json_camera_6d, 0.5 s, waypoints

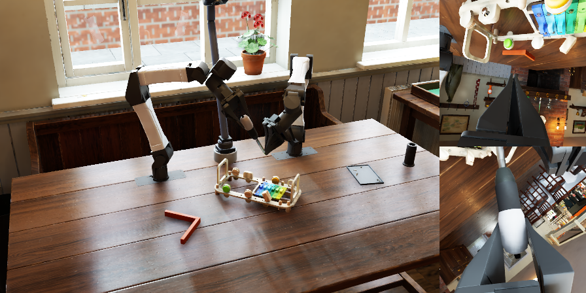R 94 -83 1687, 61 73 -31, 78 -62 10, 34. L 177 21 1785, -69 71 -13, 51 35 -78, 2. Camera 952, -1 -90 -44
{"right": {"position": [0.094, -0.083, 1.687], "rotation": [0.123, 0.304, 0.945, 0.782, -0.616, 0.096], "gripper": 0.034}, "left": {"position": [0.177, 0.021, 1.785], "rotation": [0.514, 0.606, 0.606, 0.511, 0.352, -0.785], "gripper": 0.002}}

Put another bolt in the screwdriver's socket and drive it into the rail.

{"right": {"position": [0.094, -0.084, 1.688], "rotation": [0.140, 0.294, 0.946, 0.788, -0.611, 0.073], "gripper": 0.024}, "left": {"position": [0.177, 0.020, 1.786], "rotation": [0.515, 0.606, 0.606, 0.525, 0.336, -0.782], "gripper": 0.000}}
